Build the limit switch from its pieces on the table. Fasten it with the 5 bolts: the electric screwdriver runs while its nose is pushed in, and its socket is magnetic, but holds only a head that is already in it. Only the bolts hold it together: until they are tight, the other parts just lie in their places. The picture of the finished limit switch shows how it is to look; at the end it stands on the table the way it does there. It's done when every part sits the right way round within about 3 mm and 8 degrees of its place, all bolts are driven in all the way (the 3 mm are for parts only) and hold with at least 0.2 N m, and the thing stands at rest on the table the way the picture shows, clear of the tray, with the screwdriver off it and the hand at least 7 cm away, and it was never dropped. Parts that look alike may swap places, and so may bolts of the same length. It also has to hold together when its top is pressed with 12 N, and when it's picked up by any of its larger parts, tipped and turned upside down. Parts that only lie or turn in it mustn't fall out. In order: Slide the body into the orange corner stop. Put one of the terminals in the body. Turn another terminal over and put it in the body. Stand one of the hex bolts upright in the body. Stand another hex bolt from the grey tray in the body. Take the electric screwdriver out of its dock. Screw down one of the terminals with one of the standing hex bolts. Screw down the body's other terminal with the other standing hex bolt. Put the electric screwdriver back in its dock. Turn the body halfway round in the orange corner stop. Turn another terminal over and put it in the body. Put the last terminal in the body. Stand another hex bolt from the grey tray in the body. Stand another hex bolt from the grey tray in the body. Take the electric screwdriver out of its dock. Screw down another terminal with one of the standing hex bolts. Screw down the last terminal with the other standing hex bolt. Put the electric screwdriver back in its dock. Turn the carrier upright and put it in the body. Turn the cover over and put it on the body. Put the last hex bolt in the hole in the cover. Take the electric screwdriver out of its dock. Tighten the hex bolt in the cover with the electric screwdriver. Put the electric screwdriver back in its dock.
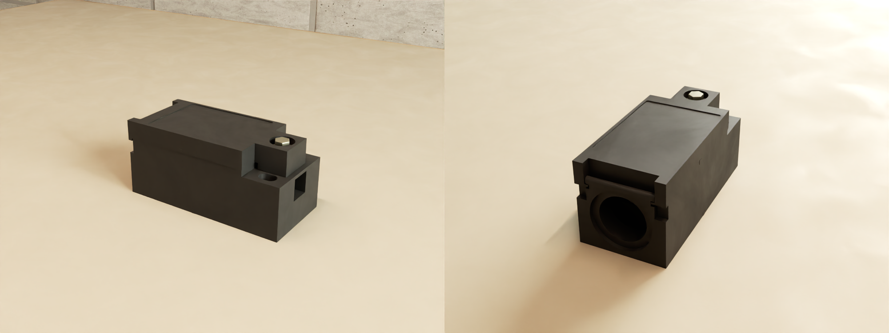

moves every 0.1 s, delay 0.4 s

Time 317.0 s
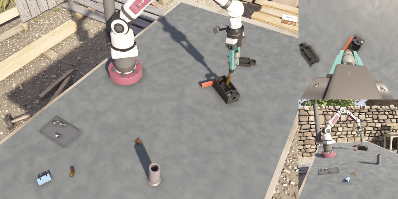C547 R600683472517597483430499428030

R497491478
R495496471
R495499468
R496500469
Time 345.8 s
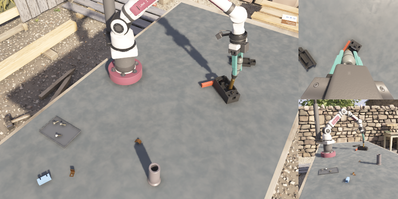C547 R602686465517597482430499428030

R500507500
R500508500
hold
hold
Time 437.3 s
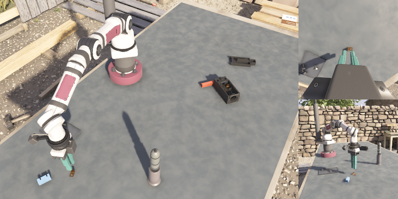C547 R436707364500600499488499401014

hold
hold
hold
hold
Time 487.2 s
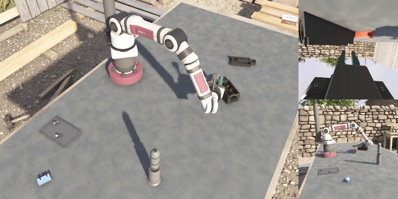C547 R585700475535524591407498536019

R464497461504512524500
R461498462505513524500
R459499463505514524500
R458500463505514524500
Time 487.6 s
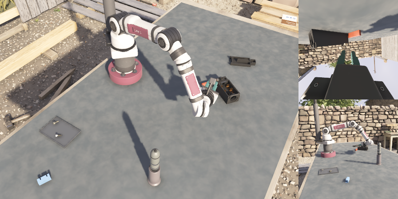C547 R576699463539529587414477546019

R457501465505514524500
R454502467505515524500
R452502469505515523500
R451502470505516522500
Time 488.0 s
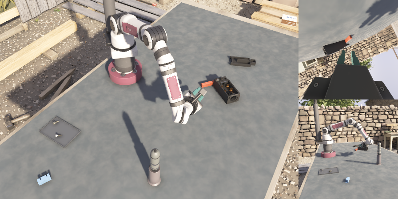C547 R559698447545537581439447559019

R450502472506517522500
R449502474506517522500
R447503476506517522500
R447503478506518521500
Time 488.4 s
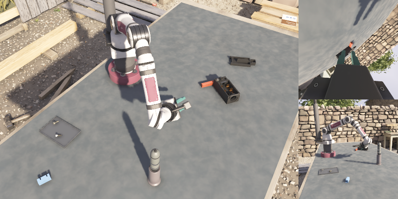C547 R540699433549547573474427564019

R448503480506518521500
R447503482506518521500
R446504484506519520500
R446504487506519519500
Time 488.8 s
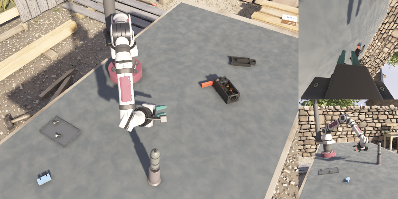C547 R518700423552556565514420558019

R446504488506519519500
R445505489506520519500
R443506491506520519500
R443505495506520518500
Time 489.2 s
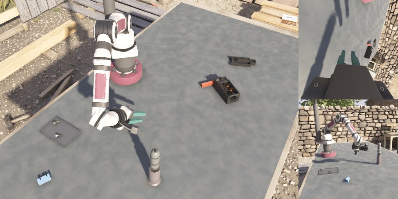C547 R496701416552565556551424541019

R443504498506521518500
R443504499506521518500
R443505500506521517500
R443505501506521517500
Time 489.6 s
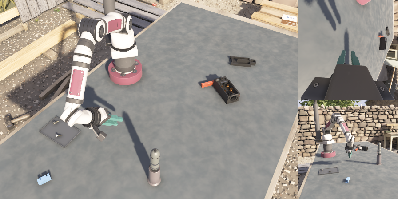C547 R475703412549573548575437519019

R442505504505521517500
R443505507505521516500
R443505510505521516500
R443505512505521516500
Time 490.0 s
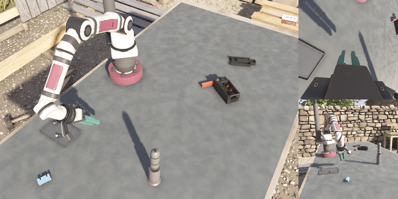C547 R449705411544581539590459484019

R446504512505519515500
R453503510504517513500
R464503508502514510500
R475502506501509507500
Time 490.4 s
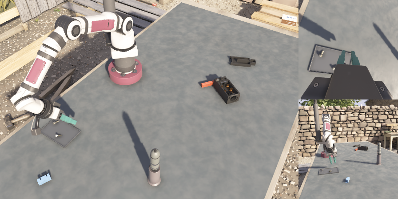C547 R425706415537587533586481453019

R485501504501505505500
hold
hold
hold
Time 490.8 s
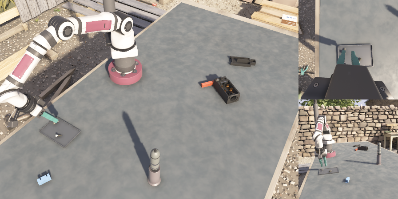C547 R407708419530591529575496433019

hold
hold
hold
hold
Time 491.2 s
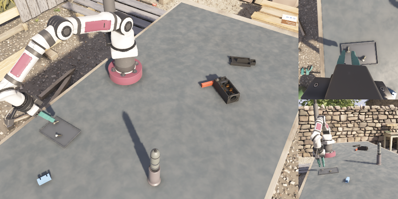C547 R404708420528592529573499431019

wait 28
R500502500
R502513503500501500500
R506526506500503500500
R507527507500503500500
R505516504500502500500
hold
hold
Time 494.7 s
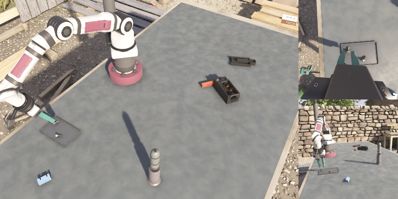C547 R405710420528592529572500431019

hold
hold
hold
hold
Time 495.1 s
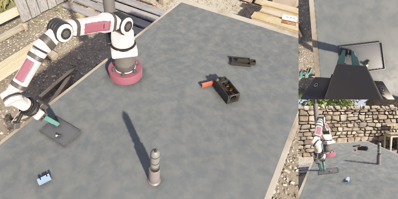C547 R406717422529592528570500429018

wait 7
R501503500500500500482
hold
hold
R500503501
R500502501
R500499501
R502494499500497500500
R506488493499492500500
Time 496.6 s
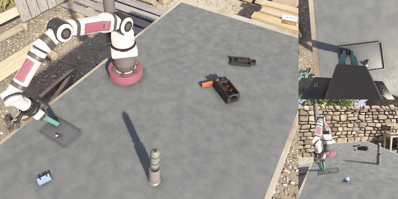C547 R407717422529592528570499429014

R511484487498485499500
R519483480497476498500
R526484474496468497500
R533487471496461496500
R539489470497458495500
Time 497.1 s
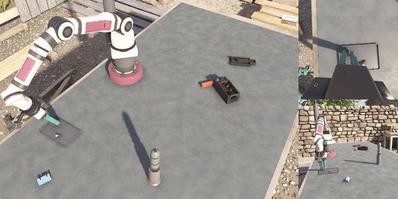C547 R408714420527592529576499435013

R541490472497457495500
R542491474498457494500
R545491476499457494500
R547491477500457494500
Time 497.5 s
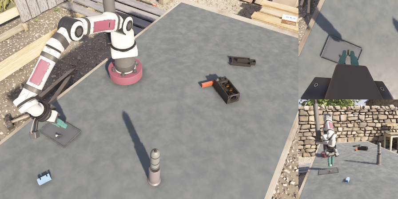C547 R420707409514593535598493480013

R548492479501457495500
R548493482502458495500
R549494485504458495500
R550495488505458495500
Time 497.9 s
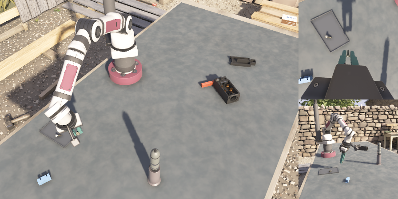C547 R439703398497593537589486543013

R551496491505458495500
R552495493505459496500
R552495495507459497500
R551495497508460497500
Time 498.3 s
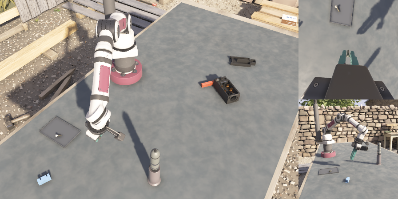C547 R459700390480592534546478586013

R551496500508460497500
R551496503508460498500
R551496506509460500500
R551497508510461501500
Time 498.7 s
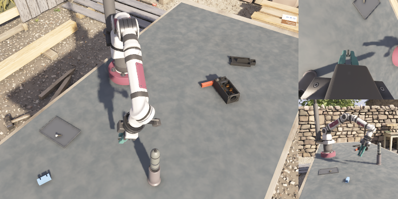C547 R481698387465590525487468594013

R551498510510461501500
R551498512511461502500
R549497516511462503500
R547498519511462504500
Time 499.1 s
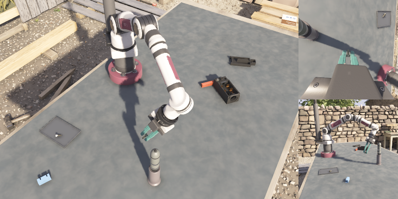C547 R503696389454588513438458566013

R546499521511462504500
R545499523511463505500
R544499526511463507500
R543500529511464508500
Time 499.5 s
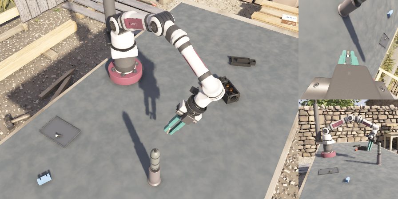C547 R524695394447585498416448515013

R543500532511464509500
R542501534511464510500
R541502535511464510500
R539503535510465511500
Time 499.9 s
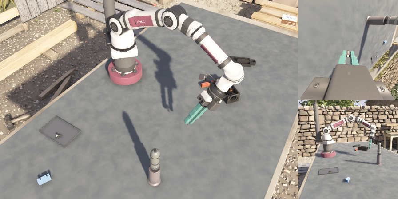C547 R544695405445581480429442461013

R537502537509465512500
R535501539509466513500
R534501541508466514500
R532502542508466514500
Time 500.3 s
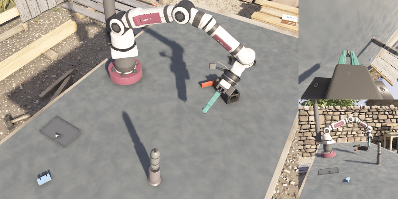C547 R562695419448577464469443424013

R530504544507467515500
R527506545506467516500
R525506546505468517500
R523506546505468517500
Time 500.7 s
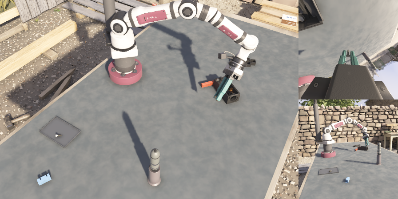C547 R577696436455572447523452415013

R521507548504469517500
R518507548503470517500
R515506543502474515500
R511504535501479513500
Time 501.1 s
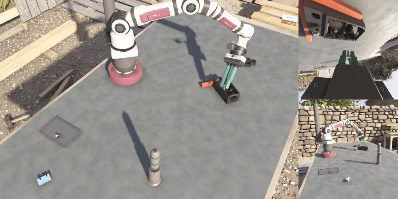C547 R589698456466567434570471435013

R507503524500485509500
R504503515500491505500
R502502507501496502500
hold
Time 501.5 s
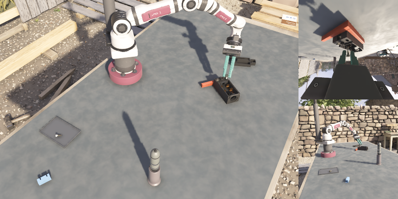C547 R596700475480563425595492469013

R500500499500500500500
hold
hold
hold
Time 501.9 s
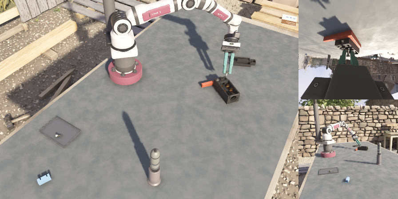C547 R597701481485562423598499480013

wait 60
R499501500
R498506499499500500500
R498511498498500500500
R498509498
hold
hold
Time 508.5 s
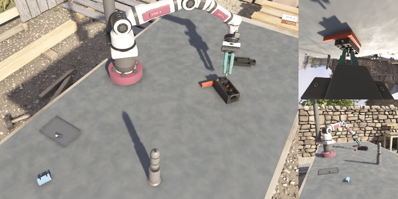C547 R597701480485562423598499480013

hold
hold
hold
hold
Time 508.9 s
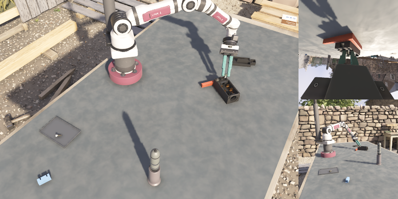C547 R596705480485560422598499480013

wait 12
R500501500
R500502499
R500503499
R500503500
hold
R500502500
hold
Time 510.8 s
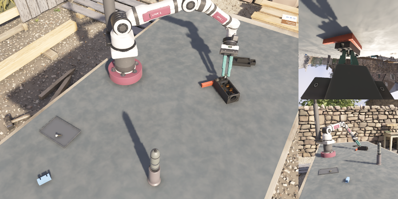C547 R596705480485560422598499480013

R500501500
hold
hold
hold
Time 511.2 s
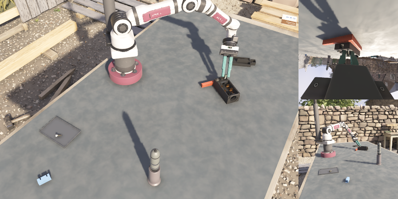C547 R596706480485560422598499480013

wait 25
R500500500500500500515
R500500500500500500505
hold
hold
hold
hold
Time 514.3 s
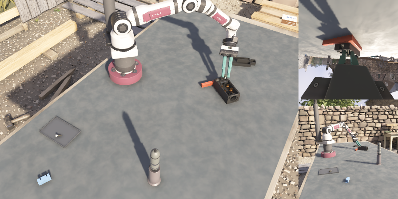C547 R596706480485560422598499480016

hold
R501496502
R501492504
R501488506
R501486506
R501489505
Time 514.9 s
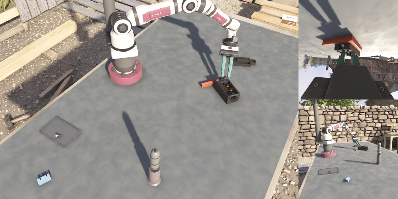C547 R596706480485560422598499480018

hold
hold
hold
hold
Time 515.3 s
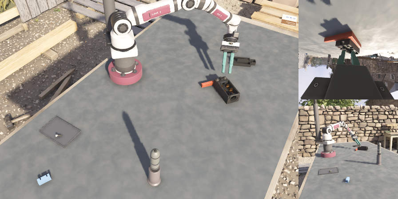C547 R597701482485561422598499480018

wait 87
R499500498500501500500
R497499493501503499500
R493497485501507498500
R488496476502511497500
R484495469502515495540
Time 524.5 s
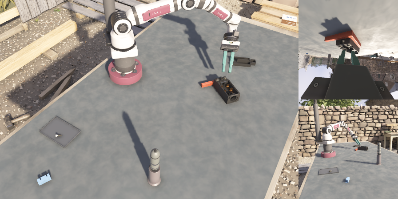C547 R597701482485560422598499480018

R479493461503519493500
R476492456503522492500
R474492456503525491500
R474493457502526490500
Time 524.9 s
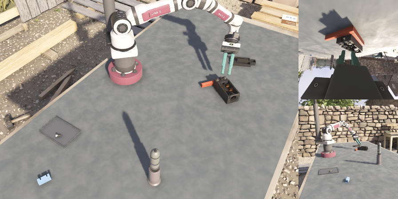C547 R595700478481562424596497473018

R472493457501527489500
R471492457501527488500
R470492459500528488500
R470492460499529487500
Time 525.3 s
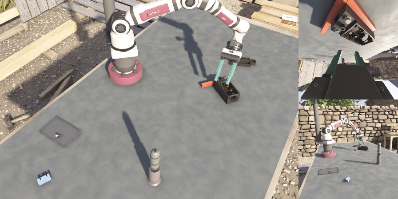C547 R584697459465569436581488443050

R470491460499530487500
R471490460498531486500
R472491461497531486500
R472492461496531486500
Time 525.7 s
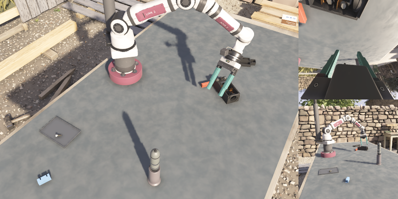C547 R572694441456577454550478416058

R472491462496531486500
R472489461495530486500
R471489460495530487500
R470489459494530487500
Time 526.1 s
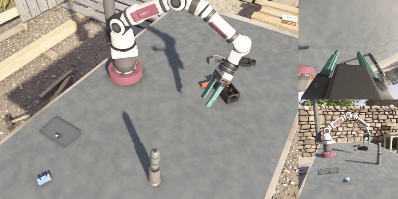C547 R560690424457586472503470405058

R470488459494529487500
R471486459493528487500
R471485459493528488500
R470485459493527488500
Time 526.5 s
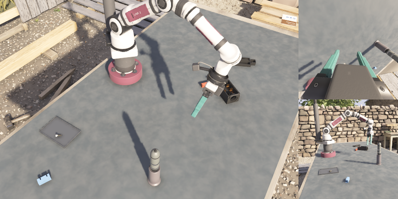C547 R547686407466593485455470416058

R469485460492526489500
R468485460492525489500
R467484461492524489500
R468484463492522490500
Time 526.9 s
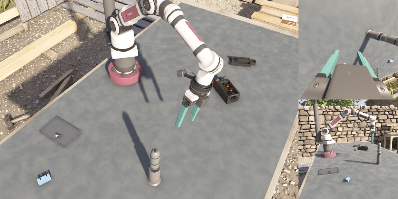C547 R535680390479597488419476447058

R472485468492519492500
R477488474493515494500
R484492482495510495500
R490496489497506497500
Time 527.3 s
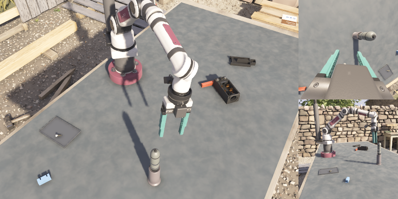C547 R521674373491598484402488483058

hold
R499499498
hold
R500500500
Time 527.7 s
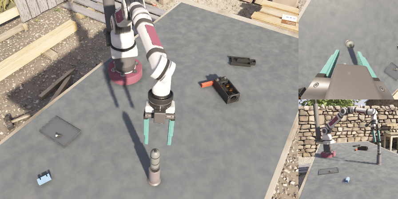C547 R511668362497597477400498506058

hold
hold
hold
hold
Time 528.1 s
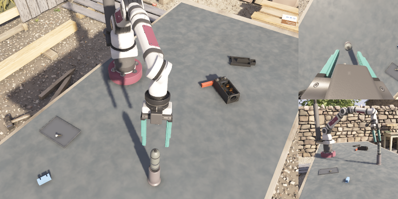C547 R509668361497597476400499509058

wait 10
R500501500
R500512496
R499535489
R499555484
R499555486
R499534492
R499513497
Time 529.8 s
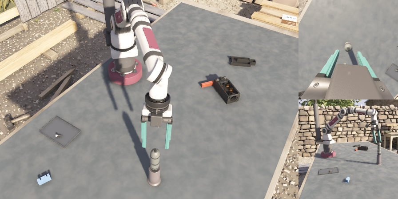C547 R509672359497597476400499509058

hold
hold
hold
hold
